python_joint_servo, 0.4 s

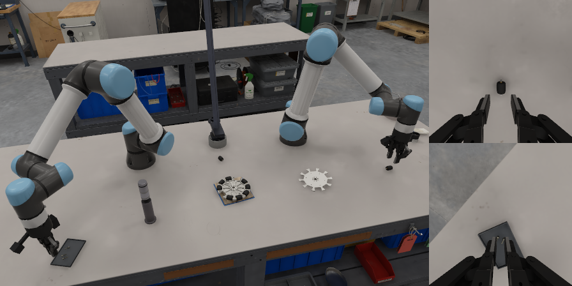R joints -41 26 99 126 90 4, 607 -718 76, 0 0 -100, -71 -71 -1, 13. L joints -58 11 121 131 90 -145, 424 752 80, 0 -1 -100, -100 -7 0, 36. Camera 1388 -263 958, -82 14 -56, 20 98 -4
right.servo_j([-0.717, 0.460, 1.732, 2.193, 1.567, 0.071])
right.gripper.move(0.013)
left.servo_j([-1.018, 0.187, 2.108, 2.291, 1.567, -2.523])
left.gripper.move(0.036)

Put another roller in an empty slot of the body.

left.servo_j([-1.016, 0.194, 2.114, 2.309, 1.569, -2.520])
